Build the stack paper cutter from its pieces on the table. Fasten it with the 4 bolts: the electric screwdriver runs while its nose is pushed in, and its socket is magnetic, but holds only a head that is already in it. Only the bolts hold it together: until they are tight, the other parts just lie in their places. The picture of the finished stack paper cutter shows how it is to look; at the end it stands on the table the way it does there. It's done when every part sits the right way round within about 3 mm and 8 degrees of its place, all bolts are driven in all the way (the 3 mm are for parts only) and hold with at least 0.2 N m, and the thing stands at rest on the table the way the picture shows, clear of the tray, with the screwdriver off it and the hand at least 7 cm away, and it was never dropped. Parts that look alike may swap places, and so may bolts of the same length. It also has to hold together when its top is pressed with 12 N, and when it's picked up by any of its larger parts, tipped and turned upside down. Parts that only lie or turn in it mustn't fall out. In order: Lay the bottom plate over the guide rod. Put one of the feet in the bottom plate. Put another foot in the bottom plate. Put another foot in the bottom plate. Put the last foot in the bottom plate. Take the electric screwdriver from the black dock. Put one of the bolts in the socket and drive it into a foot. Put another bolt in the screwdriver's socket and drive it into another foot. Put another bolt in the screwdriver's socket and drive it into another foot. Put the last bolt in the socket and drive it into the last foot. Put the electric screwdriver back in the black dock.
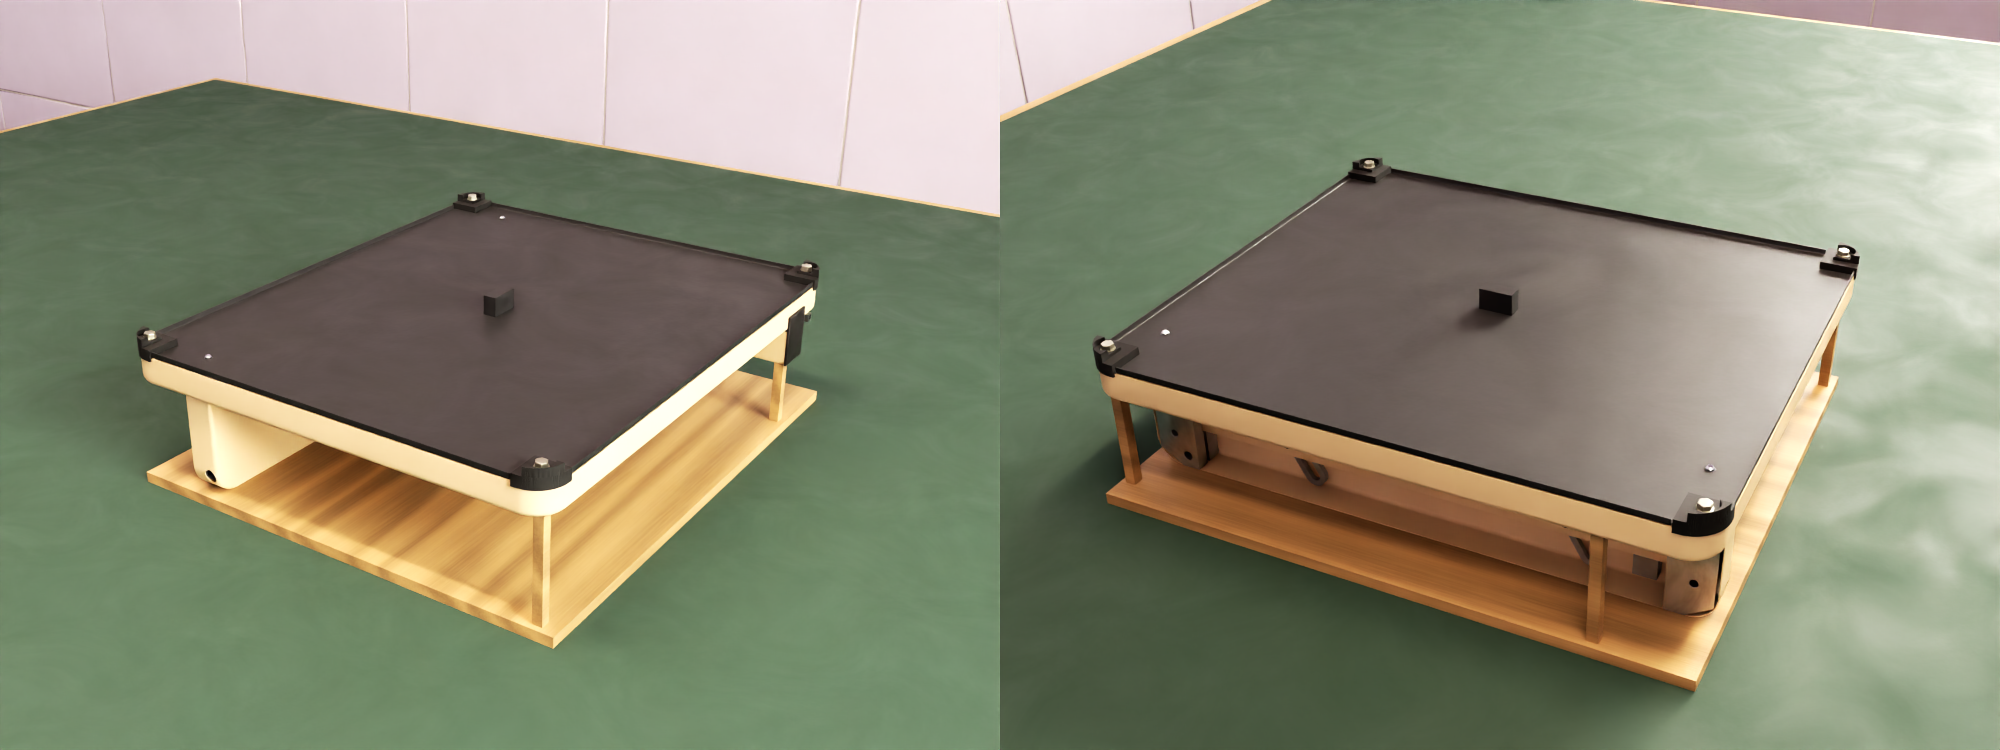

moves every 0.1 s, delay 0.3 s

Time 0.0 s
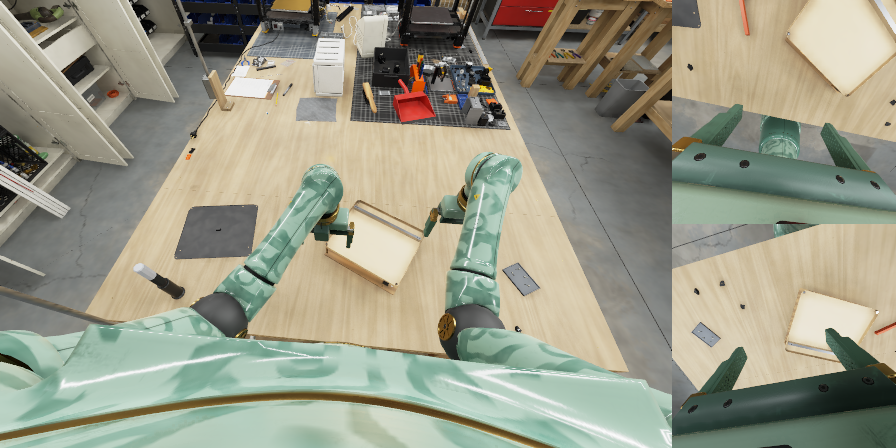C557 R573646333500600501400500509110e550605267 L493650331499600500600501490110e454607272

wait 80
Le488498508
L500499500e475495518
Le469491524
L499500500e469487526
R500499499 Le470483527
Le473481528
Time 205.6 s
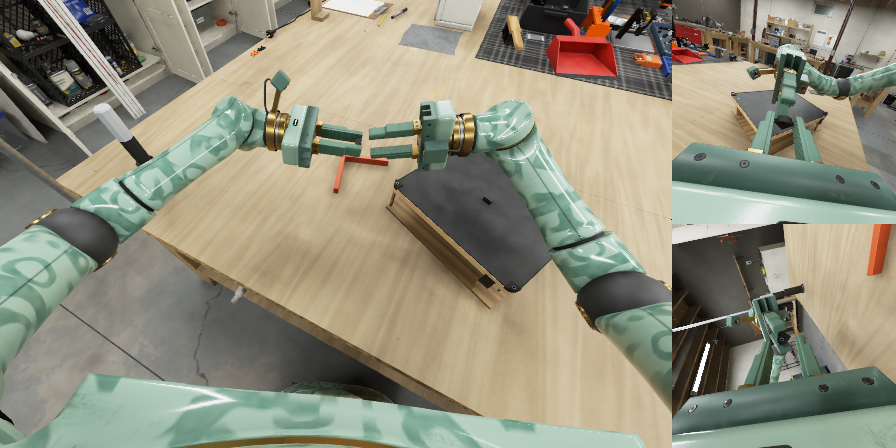C557 R512580344402518507518598500032e593587273 L511580343599512492491501400027e410580293

R496500499
R498500499
hold
hold
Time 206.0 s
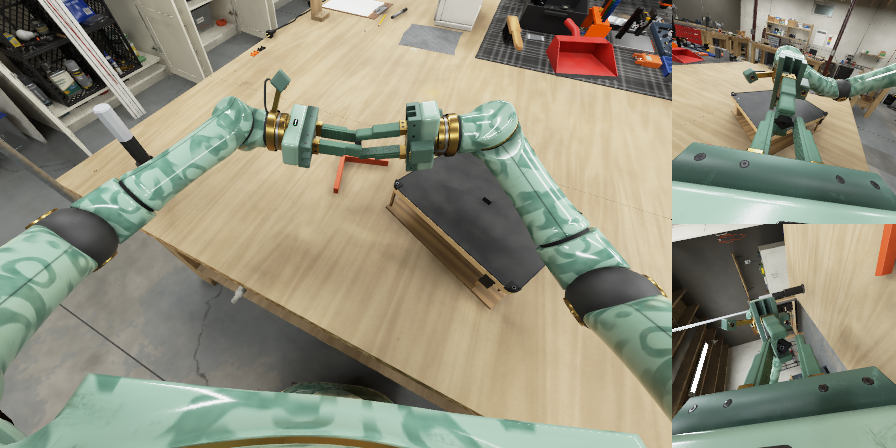C557 R509581344402519507519598500032e591588274 L511580343599512492491501400027e410580293

R500499500500500500485
hold
hold
hold
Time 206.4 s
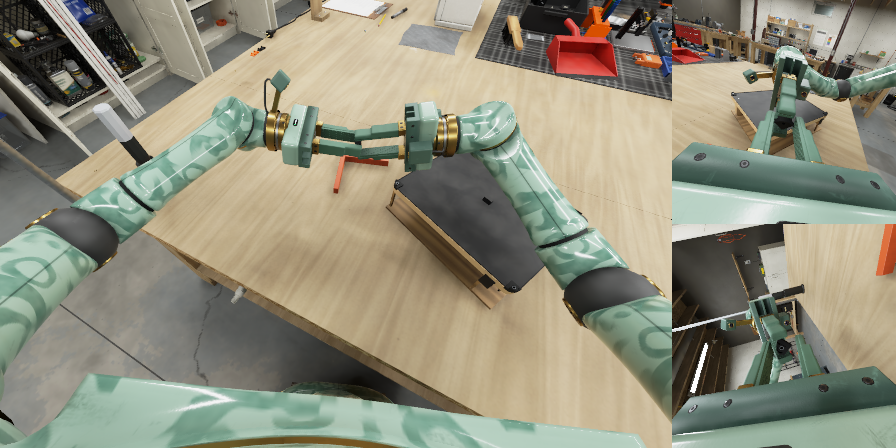C557 R509581344402519507519598500027e591588274 L511580343599512492491501400027e410580293

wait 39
L500499499500500500516
hold
hold
hold
hold
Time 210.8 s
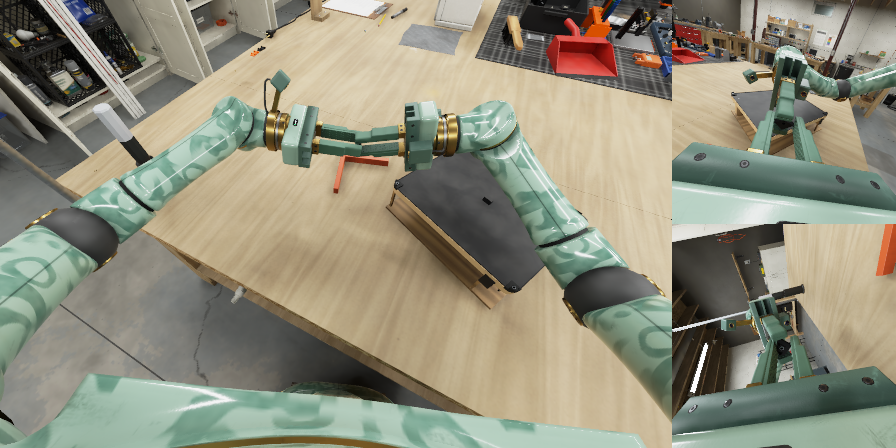C557 R509581344402519507519598500020e591588274 L511580343599512492491501400043e410580293

L498499500
L495499499
R503499499 L488499500
R506498498 L480498501501501501500
R514498495497501499500 L470498501501501504500
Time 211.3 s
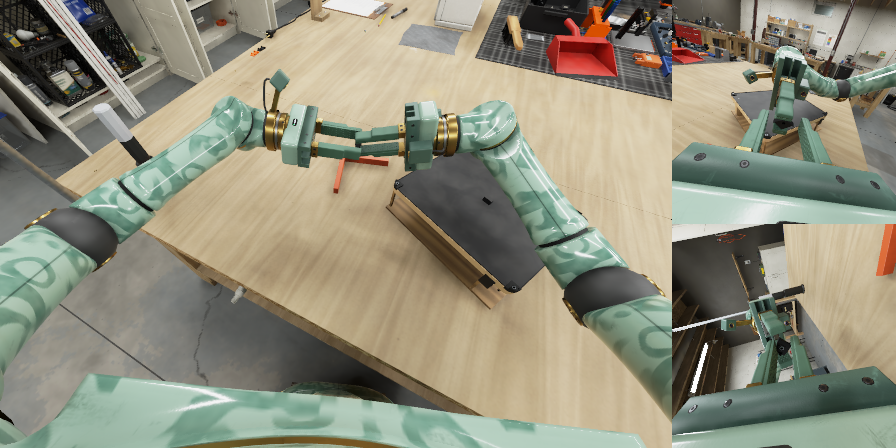C557 R509581344402519507519598500020e591588274 L510580343599512492491501400043e409580293

R522497491493502498500 L463498500501501509500
R531498484485504496500e524497485 L456500499502501515500
R536500476476506493500 L451502500503501522500
R539503469468509490500 L448503500503502526500
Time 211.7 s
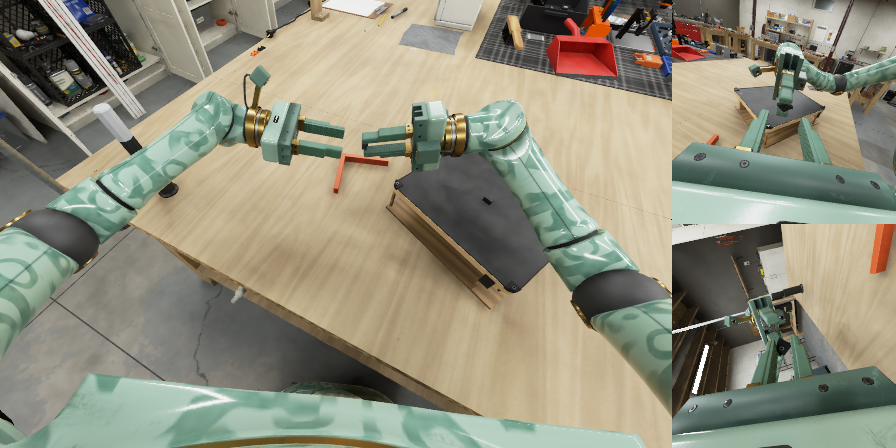C557 R514580342402520507520598495020e595587272 L499579343598518491491501400043e402576291

R541504463463512488500 L445504500503502529500e475459499
R542504460462515488500 L444504500504503529500
R544502458462517488500 L443502500504503530500
R543501459463519488500 L447501500503502528500
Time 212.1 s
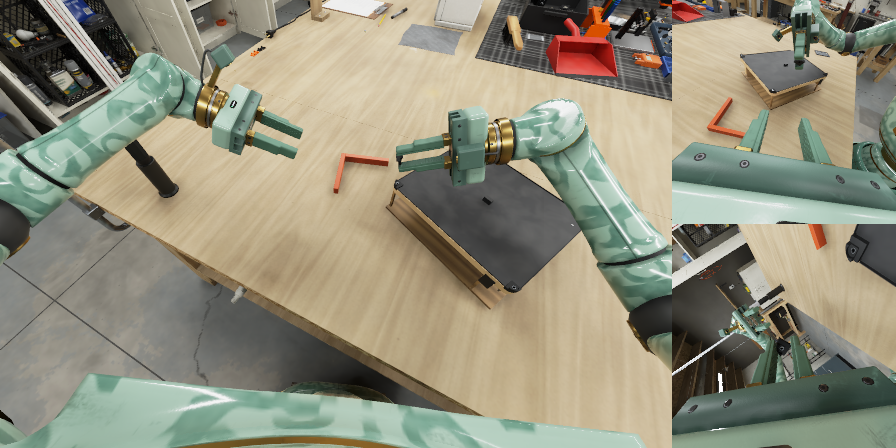C557 R530582331407536508528584453020e610583262 L478581343586550491488502401043e390562290

R542503460463521488500 L452501500503502526500
R541504461464523487500e528470465 L462502500502502520500
R542503463466525487500 L474502500501501514500
R544504472467527487500 L486501500500501508500
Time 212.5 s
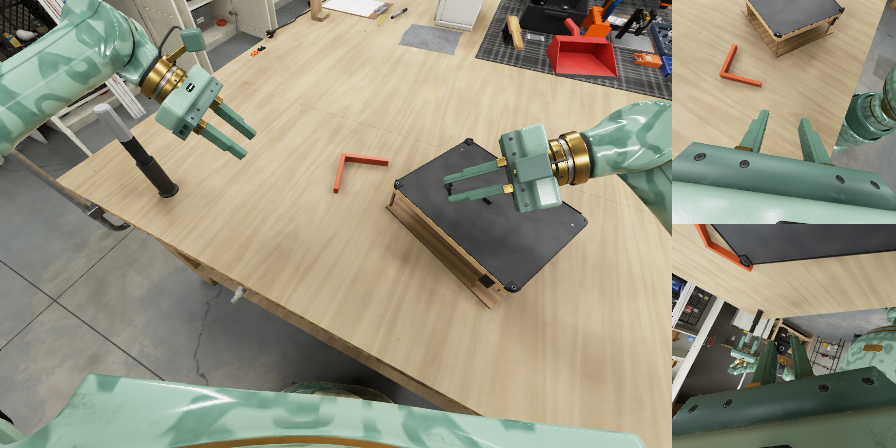C557 R549583314417555509519542411020e626572247 L456581344560580492485502401043e384550288

R546507484470528487500 L495499499
R550510499471530487500 L499500500500500501500
R553512511473532487500
R554514518475534487500
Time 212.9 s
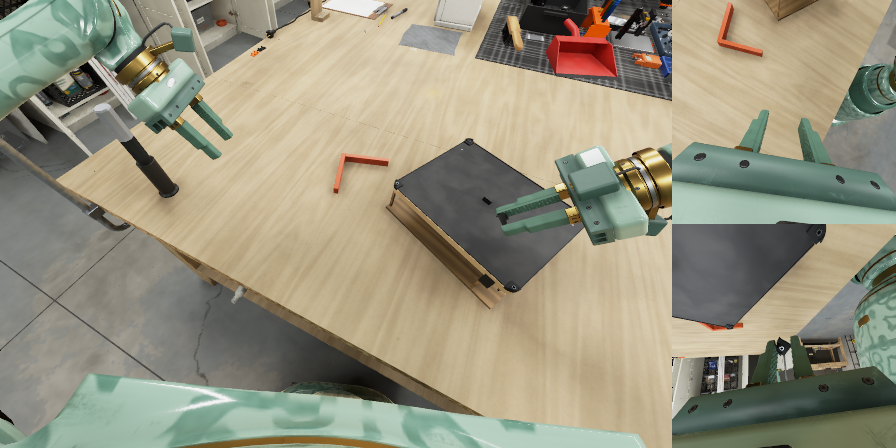C557 R567585302432573508484497401020e635558234 L448582344549587492483500401043e384547288

R554515520477535486500
R553514521479537486500
R553514522481538486500
R553515522484538485500
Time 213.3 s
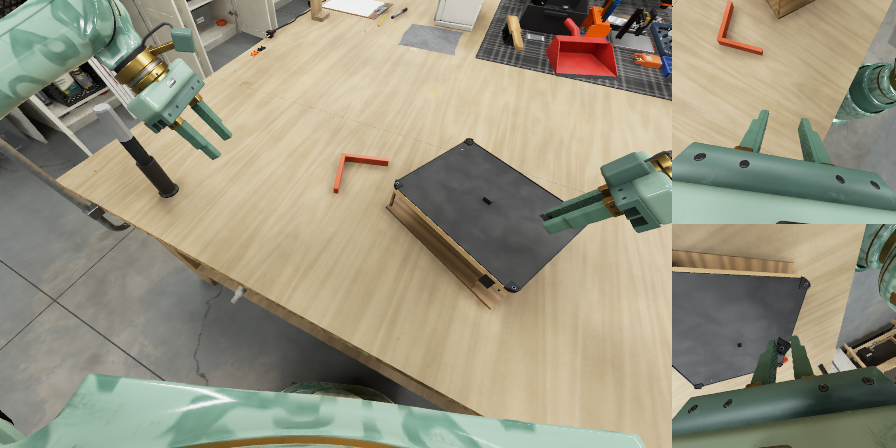C557 R589591307451587507439471426020e635554236 L448582344549587492484500401043e383547288

R553515523486539485500
R550514521489536486500
R543514517491531488500
R530512512494523491500
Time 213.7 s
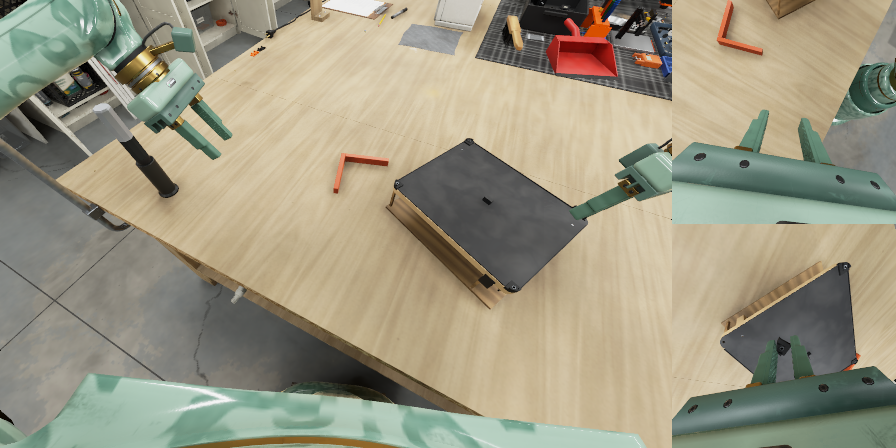C557 R611597316472596505406474478020e634555243 L449582344549587492483500401043e384547288

R518509507497514494500
R509505504499507496500
R504502501
hold
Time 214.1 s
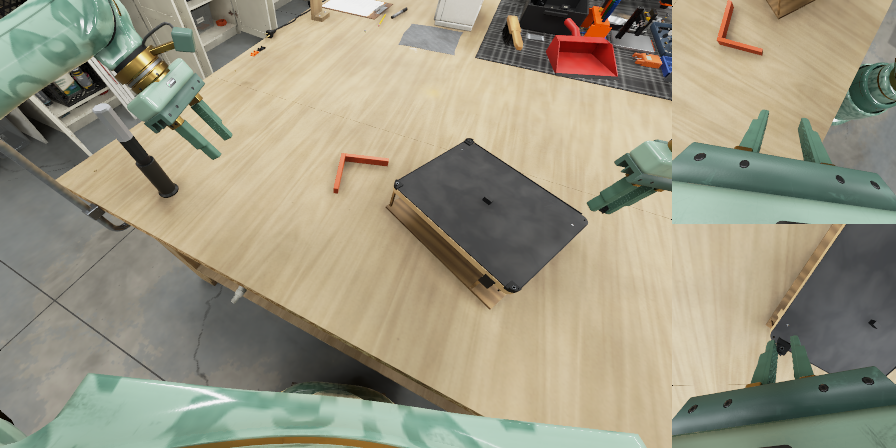C557 R624602321486599503402486513020e631556249 L449582344549587492483500401043e384547288

hold
hold
hold
hold
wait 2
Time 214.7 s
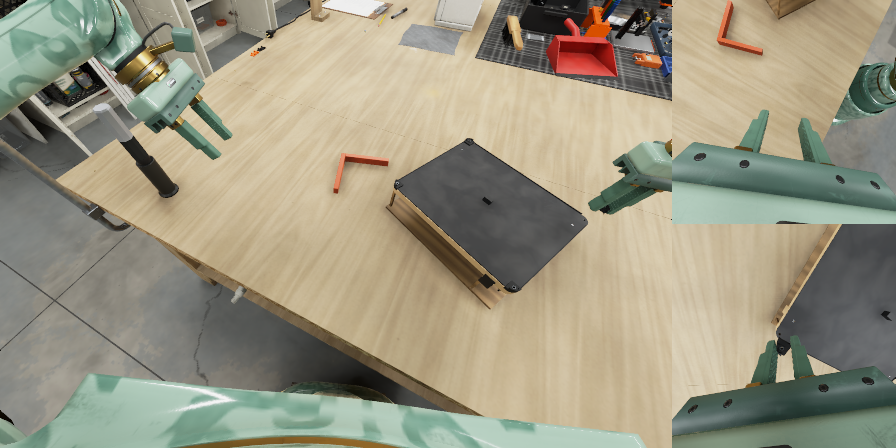C557 R625602322488599503402487516020e631556249 L449582344549587492483500401043e384547288

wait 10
R500500500
R500503500501500500500
R500508499502500499500
R502515498502500498500
R503518499502500498500
R502516499
R500511499
